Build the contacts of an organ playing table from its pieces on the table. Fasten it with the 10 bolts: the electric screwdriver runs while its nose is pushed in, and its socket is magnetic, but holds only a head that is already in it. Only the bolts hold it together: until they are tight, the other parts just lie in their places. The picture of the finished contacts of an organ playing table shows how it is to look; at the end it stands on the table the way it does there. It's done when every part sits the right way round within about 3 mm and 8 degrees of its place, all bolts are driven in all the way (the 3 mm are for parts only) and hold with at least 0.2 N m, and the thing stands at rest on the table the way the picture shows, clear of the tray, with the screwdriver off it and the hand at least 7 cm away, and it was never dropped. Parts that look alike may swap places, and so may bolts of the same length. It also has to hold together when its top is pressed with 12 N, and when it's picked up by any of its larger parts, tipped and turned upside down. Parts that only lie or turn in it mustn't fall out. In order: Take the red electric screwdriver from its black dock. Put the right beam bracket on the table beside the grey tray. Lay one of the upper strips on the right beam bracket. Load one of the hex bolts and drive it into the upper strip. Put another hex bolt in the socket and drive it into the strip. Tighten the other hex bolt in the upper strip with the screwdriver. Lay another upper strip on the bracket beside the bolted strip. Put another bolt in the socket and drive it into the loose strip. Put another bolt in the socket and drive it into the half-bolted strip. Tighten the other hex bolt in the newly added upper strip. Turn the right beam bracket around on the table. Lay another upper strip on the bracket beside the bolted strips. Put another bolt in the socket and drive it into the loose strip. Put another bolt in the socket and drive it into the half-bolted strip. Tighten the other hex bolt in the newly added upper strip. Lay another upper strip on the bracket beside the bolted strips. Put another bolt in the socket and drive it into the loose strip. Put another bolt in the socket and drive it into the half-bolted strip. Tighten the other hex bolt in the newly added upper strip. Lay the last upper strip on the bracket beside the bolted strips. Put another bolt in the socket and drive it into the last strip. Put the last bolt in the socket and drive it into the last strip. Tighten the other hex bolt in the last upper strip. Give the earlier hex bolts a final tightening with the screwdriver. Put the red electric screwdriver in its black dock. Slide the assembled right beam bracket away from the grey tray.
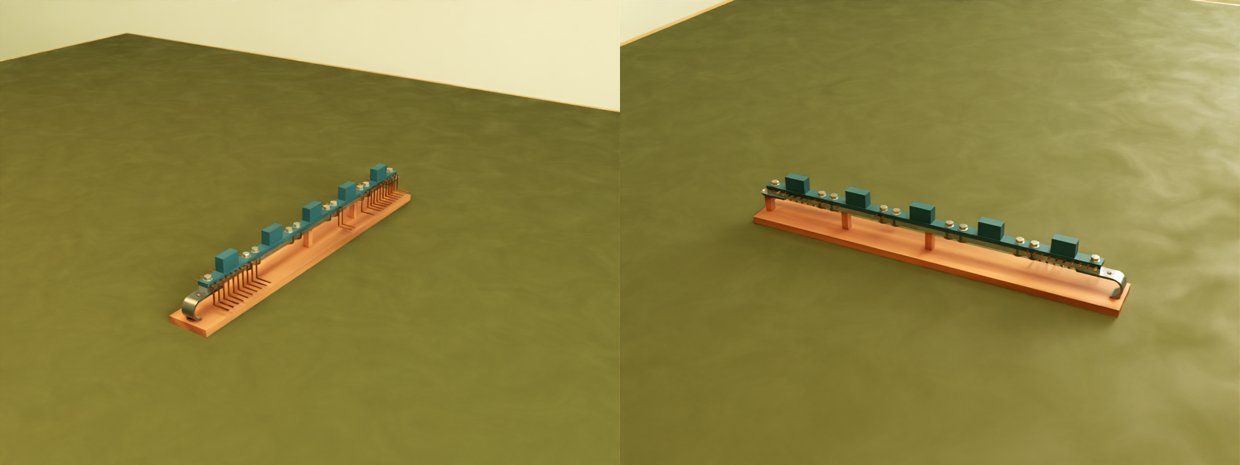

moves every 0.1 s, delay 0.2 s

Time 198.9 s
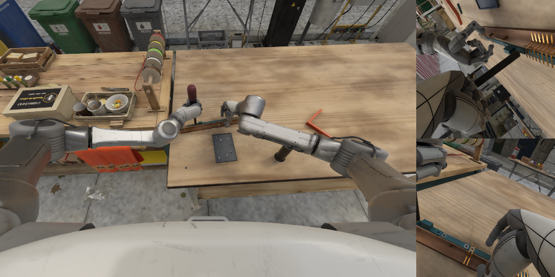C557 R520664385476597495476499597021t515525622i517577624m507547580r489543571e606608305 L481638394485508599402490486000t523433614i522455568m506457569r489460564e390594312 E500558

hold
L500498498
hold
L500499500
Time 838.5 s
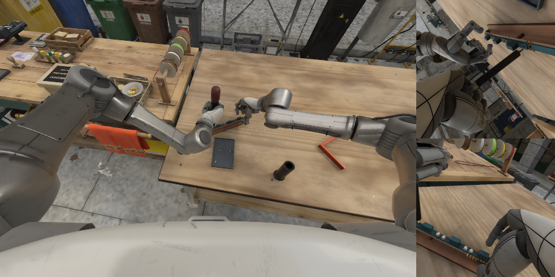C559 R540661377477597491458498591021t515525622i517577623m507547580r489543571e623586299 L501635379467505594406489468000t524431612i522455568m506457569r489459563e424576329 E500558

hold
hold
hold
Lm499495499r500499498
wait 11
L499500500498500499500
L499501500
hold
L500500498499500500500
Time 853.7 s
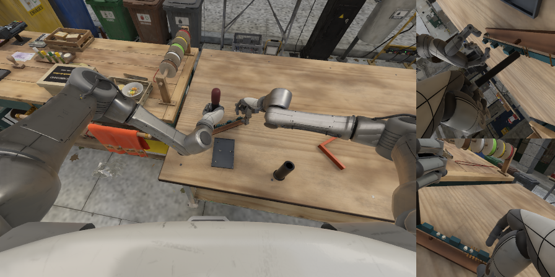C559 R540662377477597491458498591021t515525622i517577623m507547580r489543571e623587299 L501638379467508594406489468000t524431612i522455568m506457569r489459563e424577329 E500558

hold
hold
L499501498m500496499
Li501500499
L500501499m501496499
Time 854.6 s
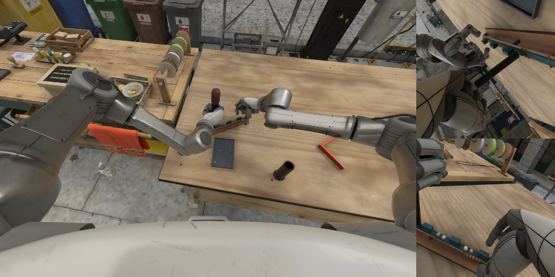C559 R540662377477597491458498591021t515525622i517577623m507547580r489543571e623587299 L501639379467508594406489468000t524431612i523455568m506457569r489459563e424577329 E500558

hold
hold
L500502498
hold
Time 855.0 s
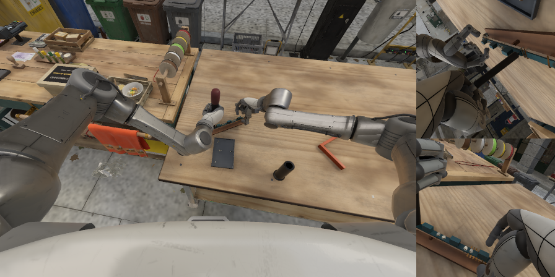C559 R540662377477597491458498591021t515525622i517577623m507547580r489543571e623587299 L501639379467509594406489468000t524431612i522455568m506457569r489459563e424578329 E500558

hold
hold
hold
Lm500495499
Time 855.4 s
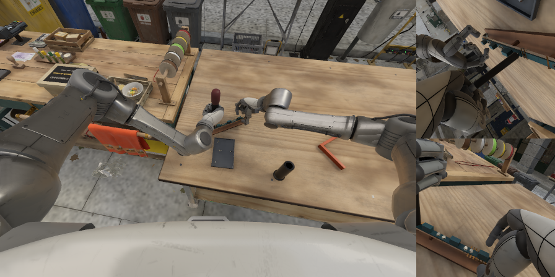C559 R540662377477597491458498591021t515525622i517577623m507547580r489543571e623587299 L501639379467509594406489468000t524431612i522455568m506457569r489459563e424578329 E500558

hold
hold
L499502499
hold
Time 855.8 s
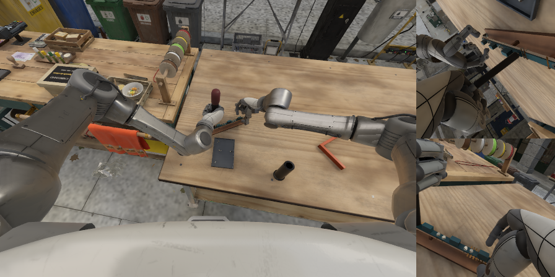C559 R540662377477597491458498591021t515525622i517577623m507547580r489543571e623587299 L501639379467509594406489468000t524431612i522455568m506457569r489459563e424578329 E500558

L500502498
L500502498
L500503499
hold
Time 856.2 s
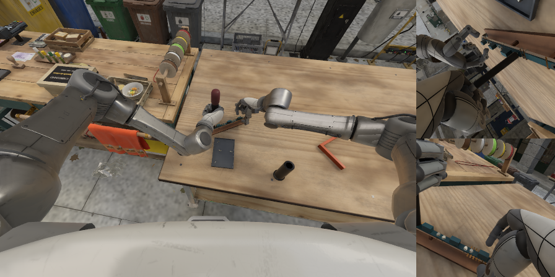C559 R540662377477597491458498591021t515525622i517577623m507547580r489543571e623587299 L501640379467509594406489468000t524431612i522455568m506457569r489459563e424578329 E500558

hold
hold
hold
Li500501500
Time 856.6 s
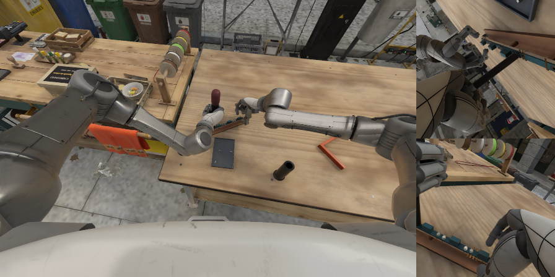C559 R540662377477597492458498591021t515525622i517577623m507547580r489543571e623587299 L501640379467509594406489468000t524431612i522455568m506457569r489459563e424578329 E500558

hold
hold
hold
Li500500499
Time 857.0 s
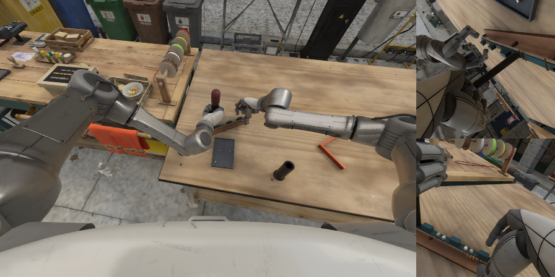C559 R540662377477597491458498591021t515525622i517577623m507547580r489543571e623587299 L501640379467509594406489468000t524431612i522455569m506457569r489459563e424578329 E500558

Lr500499500
hold
Lm500495500
hold
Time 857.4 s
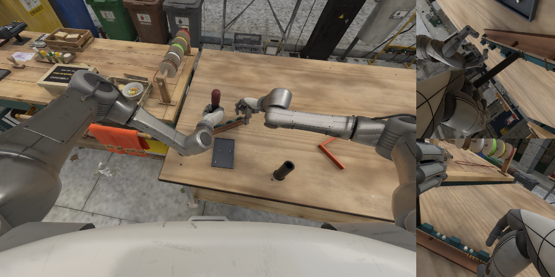C559 R540662377477597491458498591021t515525622i517577623m507547580r489543571e623587299 L501640379467509594406489468000t523431612i522455569m506457568r489459563e424578329 E500558

hold
hold
hold
Lr499499498
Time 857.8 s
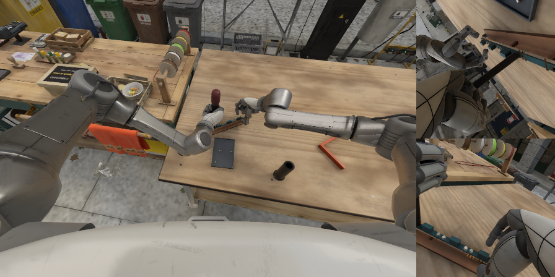C559 R540662377477597491458498591021t515525622i517577623m507547580r489543571e623587299 L501640379467509594406489468000t523431612i522455569m506457569r489459564e424578329 E500558

hold
hold
L499500498i499499498r500498497
Lm499495499
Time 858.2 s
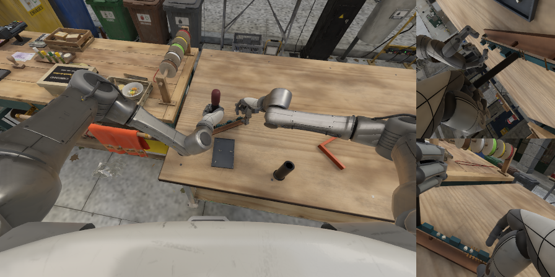C559 R540662377477597491458498591021t515525622i517577623m507547580r489543571e623587299 L501640379467509594406489468000t523431612i522455569m506457569r489460564e424578329 E500558

L499499499
L500498499
hold
L500498498r501499497
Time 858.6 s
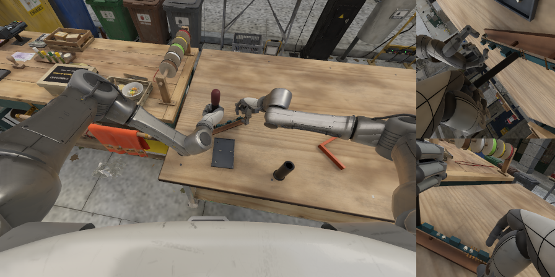C559 R540662377477597491458498591021t515525622i517577623m507547580r489543571e623587299 L501640379467509594406489468000t524431612i522455569m505457569r489459563e424578329 E500558

Lm501495498
L499499499i500499498
hold
hold
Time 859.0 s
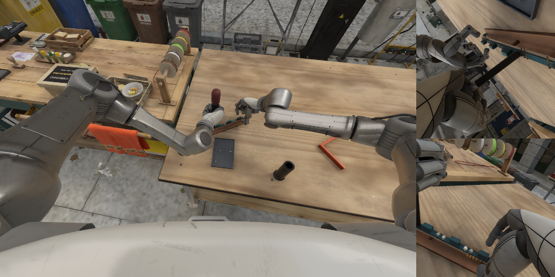C559 R540662377477597491458498591021t515525622i517577623m507547580r489543571e623587299 L501639379467508594406489468000t524431612i522455569m505457569r490459563e424578329 E500558

hold
hold
hold
Li500499498
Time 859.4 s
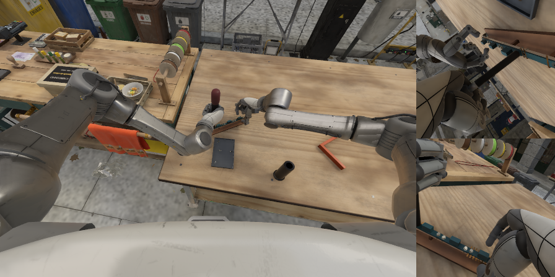C559 R540662377477597491458498591021t515525622i517577623m507547580r489543571e623587299 L501639379467508594406488468000t524431612i522455568m506457569r490459563e424578329 E500558

Lr499498497
Lm500494498
hold
hold
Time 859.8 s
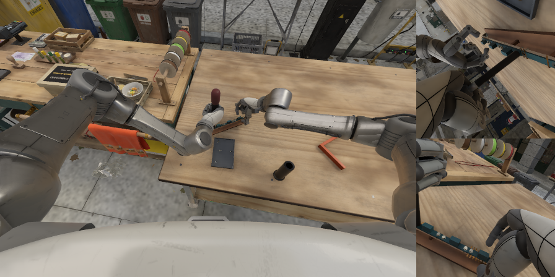C559 R540662377477597491458498591021t515525622i517577623m507547580r489543571e623587299 L501639379467508594406488468000t524431612i522455568m506457569r490459563e424578329 E500558

hold
hold
hold
hold
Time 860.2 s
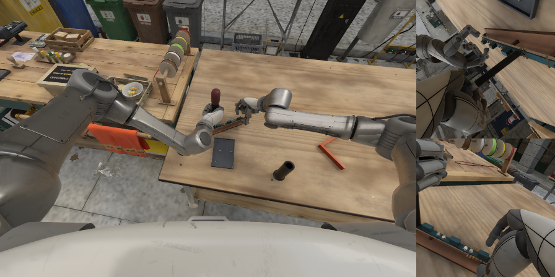C559 R540662377477597491458498591021t515525622i517577623m507547580r489543571e623587299 L501639379467508594406488468000t524431612i522455568m506457569r489459563e424578329 E500558

Lm499494499
Lr500498498
hold
Li500500498
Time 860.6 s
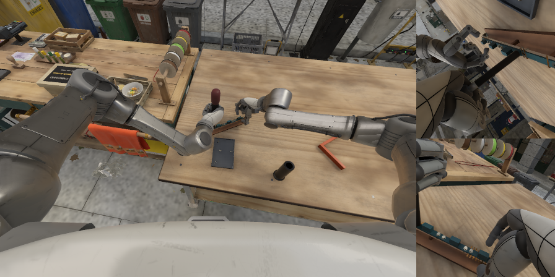C559 R540662377477597491458498591021t515525622i517577623m507547580r489543571e623587299 L501639379467508594406488468000t524431612i522455568m506457569r489459563e424578329 E500558

Lm500494498
hold
hold
hold
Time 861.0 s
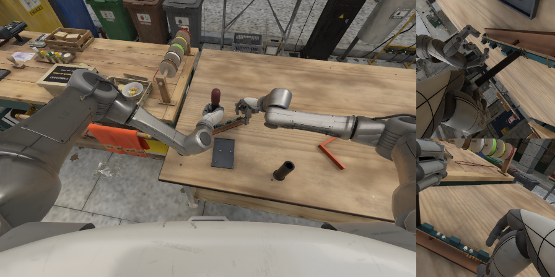C559 R540662377477597491458498591021t515525622i517577623m507547580r489543571e623587299 L501639379467508594406489468000t524431612i522455568m505457569r489459563e424578329 E500558

Lr501499497
hold
Lm501494498
hold
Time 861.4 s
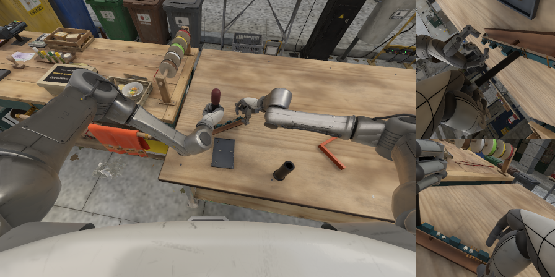C559 R540662377477597491458498591021t515525622i517577623m507547580r489543571e623587299 L501639379467508594406489468000t524431612i522455568m505457569r489459563e424578329 E500558

hold
Li500500499
Lr499499497
hold
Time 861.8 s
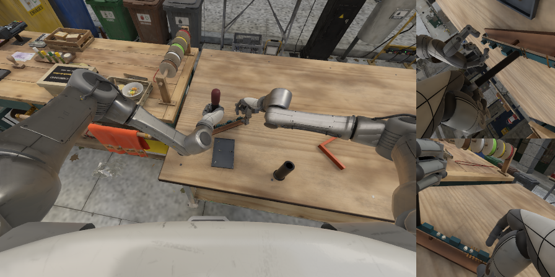C559 R540662377477597491458498591021t515525622i517577623m507547580r489543571e623587299 L501639379467508594406488468000t524431612i522455568m506457569r490459563e424578329 E500558

hold
Lm499494498
Lr500498497
hold
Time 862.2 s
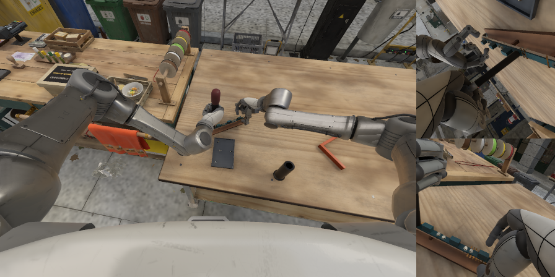C559 R540662377477597491458498591021t515525622i517577623m507547580r489543571e623587299 L501639379467508594406488468000t524431612i522455568m506457569r489460563e424578329 E500558

hold
hold
hold
hold
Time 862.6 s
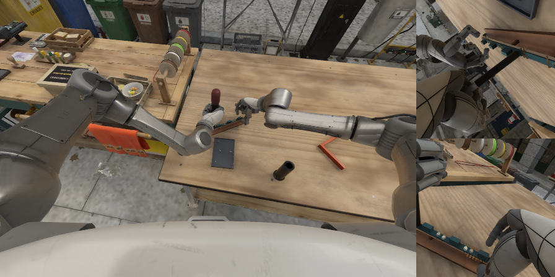C559 R540662377477597491458498591021t515525622i517577623m507547580r489543571e623587299 L501639379467508594406488468000t524431612i522455568m506457569r489459563e424578329 E500558

hold
hold
Lr500498498
hold
